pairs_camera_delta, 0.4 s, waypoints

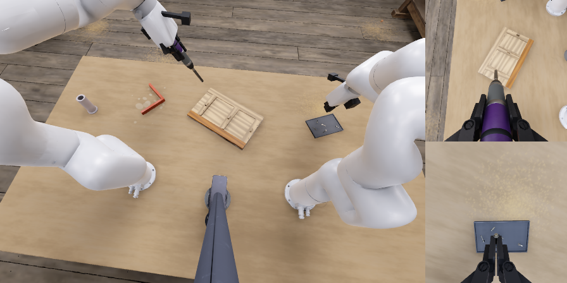R 504 -150 809, -3 32 95, 97 -24 11, 2. L -120 -320 663, 47 42 78, -12 90 -41, 29. Camera 785, 0 -41 -91

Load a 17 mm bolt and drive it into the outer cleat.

R: position x=-9 y=-8 z=-3 rotation rx=+5.5 ry=-14.3 rz=-23.7 grip=-2 | L: position x=+95 y=+2 z=-8 rotation rx=-0.7 ry=+7.2 rz=-3.0 grip=-29
